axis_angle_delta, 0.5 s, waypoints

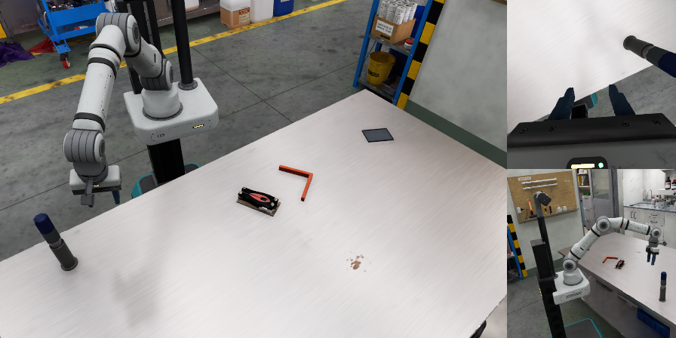R 603 -276 236, -18 -5 -98, -17 -98 8, 56. Base. Camera 1333 -184 979, -64 31 -70, 41 91 2

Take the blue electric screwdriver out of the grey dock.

position: -1.7 -15.8 3.4; rotation: 0.18 -0.35 0.92 26.6
base: 0.0 0.0 0.0
